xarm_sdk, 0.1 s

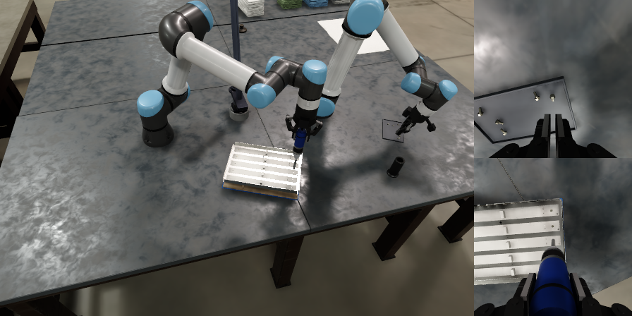R 452 122 247, 1 -1 -100, 50 86 -1, 38. L 355 694 54, -21 -20 -96, 69 -73 0, 5. Camera 1227 -321 1076, -65 16 -74, 24 97 0
right.set_servo_cartesian([452.4, 121.8, 247.5, -179.6, 0.6, 149.9])
right.set_gripper_position(375)
left.set_servo_cartesian([354.5, 693.6, 54.0, 179.9, 16.9, 43.3])
left.set_gripper_position(53)

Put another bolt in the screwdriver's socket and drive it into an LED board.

right.set_servo_cartesian([455.4, 121.1, 245.5, -179.7, 0.6, 149.9])
right.set_gripper_position(3)
left.set_servo_cartesian([354.6, 693.6, 49.0, 179.9, 16.8, 43.3])
left.set_gripper_position(76)
